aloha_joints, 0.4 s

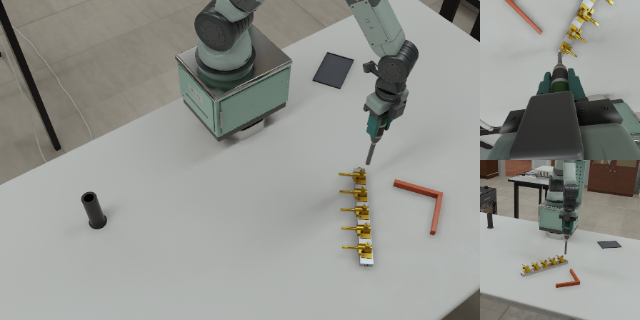R joints -26 31 0 112 0 38 25, 401 163 219, 0 0 -100, 0 -100 0, 32. Camera 962 -648 1276, -50 35 -79, 57 82 0
[-0.449, 0.533, -0.001, 1.949, 0.004, 0.663, 0.445, 0.34]

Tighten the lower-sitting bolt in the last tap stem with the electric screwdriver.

[-0.453, 0.553, -0.002, 1.958, 0.004, 0.633, 0.449, 0.23]
